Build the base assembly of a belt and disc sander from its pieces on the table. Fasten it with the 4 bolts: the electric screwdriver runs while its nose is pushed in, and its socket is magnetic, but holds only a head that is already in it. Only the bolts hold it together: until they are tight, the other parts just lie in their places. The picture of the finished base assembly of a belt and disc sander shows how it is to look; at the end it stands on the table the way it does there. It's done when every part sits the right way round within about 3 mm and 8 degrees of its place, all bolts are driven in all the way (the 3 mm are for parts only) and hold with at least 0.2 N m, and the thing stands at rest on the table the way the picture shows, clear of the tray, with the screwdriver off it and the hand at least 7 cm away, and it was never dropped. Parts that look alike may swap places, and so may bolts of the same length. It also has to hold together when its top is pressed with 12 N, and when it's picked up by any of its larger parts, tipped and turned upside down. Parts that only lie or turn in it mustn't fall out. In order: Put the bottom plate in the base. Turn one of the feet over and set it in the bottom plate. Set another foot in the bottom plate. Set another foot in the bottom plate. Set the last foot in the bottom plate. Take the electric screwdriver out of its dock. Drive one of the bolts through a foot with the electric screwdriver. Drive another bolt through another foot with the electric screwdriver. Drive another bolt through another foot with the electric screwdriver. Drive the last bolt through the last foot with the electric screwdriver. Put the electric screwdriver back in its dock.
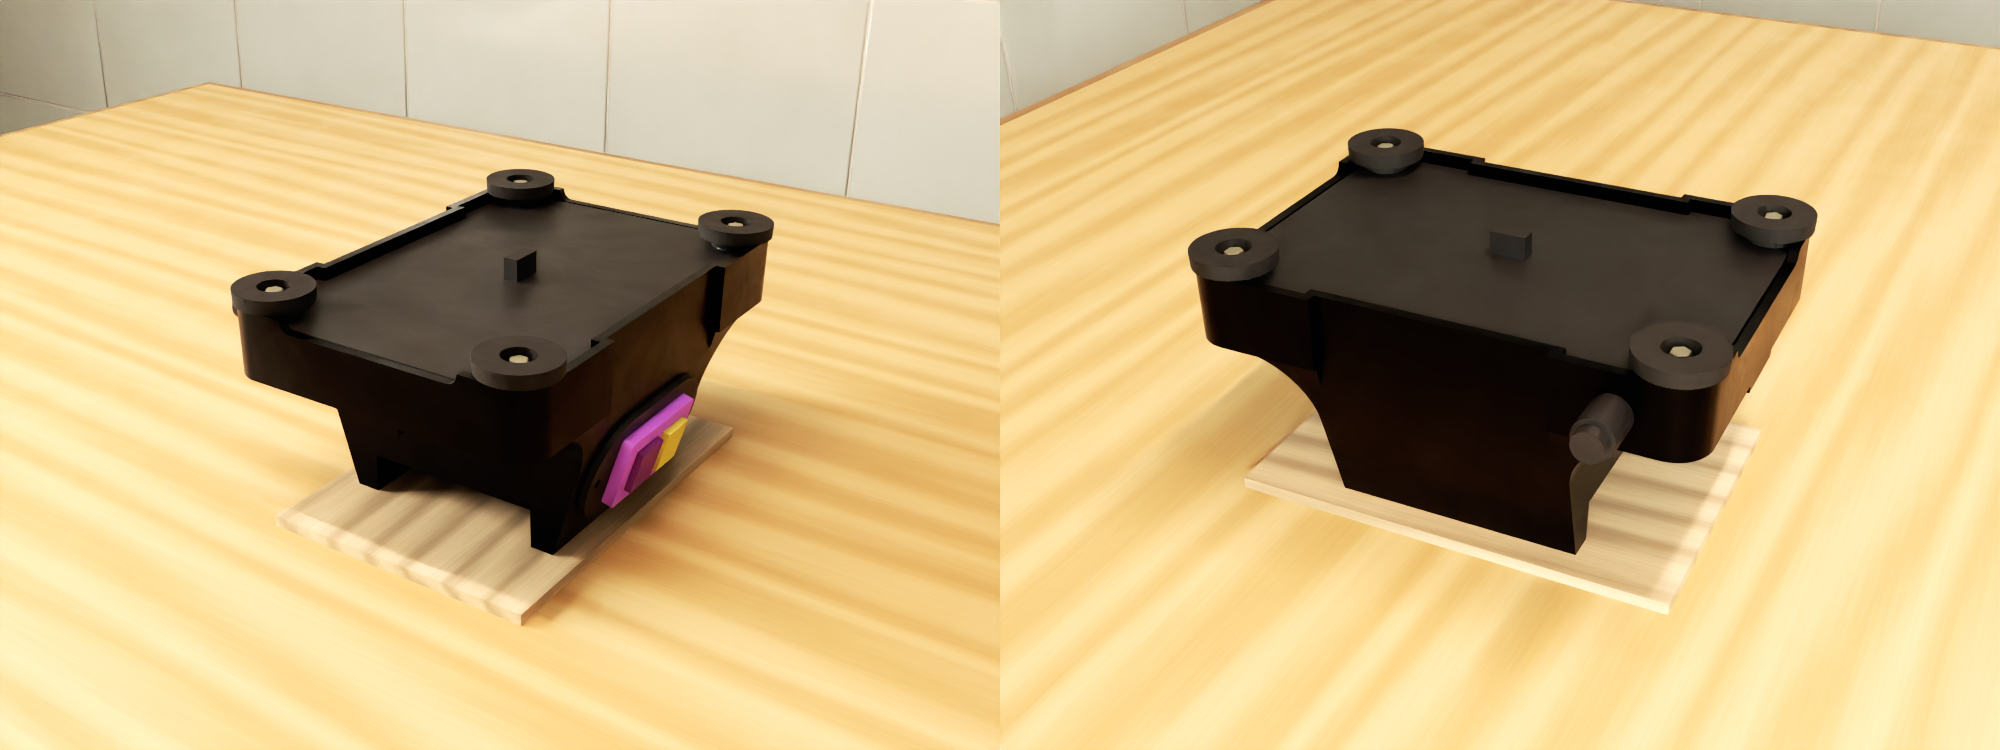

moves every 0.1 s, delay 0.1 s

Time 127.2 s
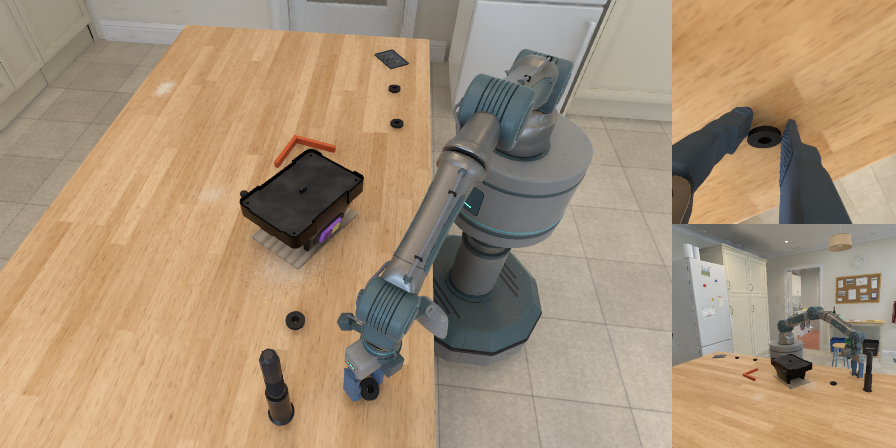C548 R520711345498600502581501559049e568610418

R501500501
hold
R502497502500500499500
R503497502501500497500
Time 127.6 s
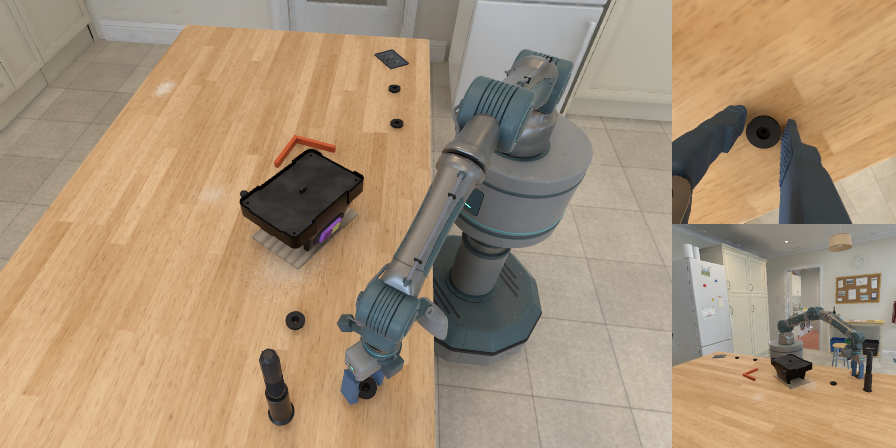C548 R520711345499600502581500559047e568610418

R503497501501500496500
R502498501501500495500
R501498501501500495500
R501498500501500496500
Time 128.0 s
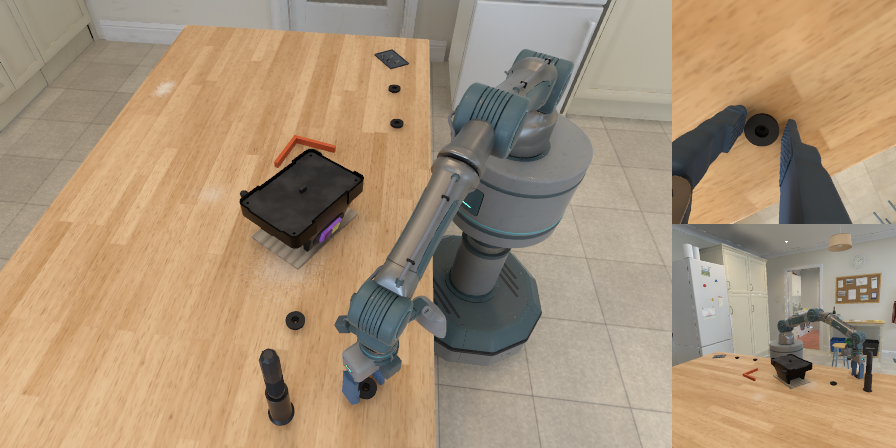C548 R520711344505600504581493559047e566615417

hold
hold
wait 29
R502499501
R502499500500500500496
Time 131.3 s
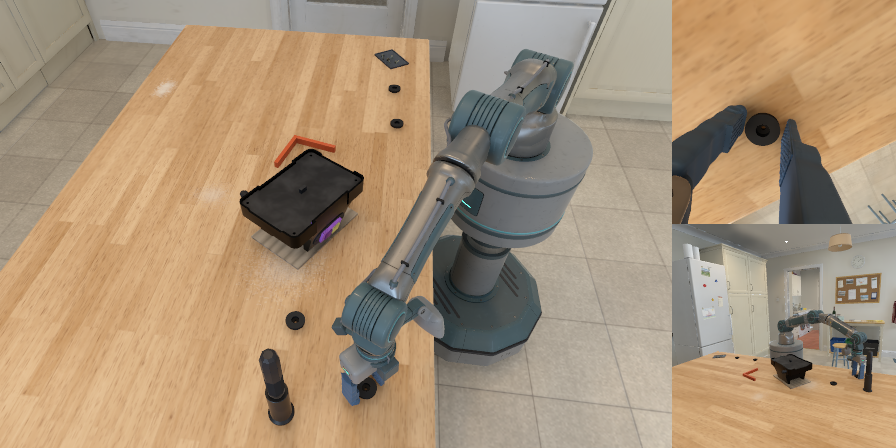C548 R521711344507600505580492559047e566616417

R500498498
R497498497
R497499498
hold
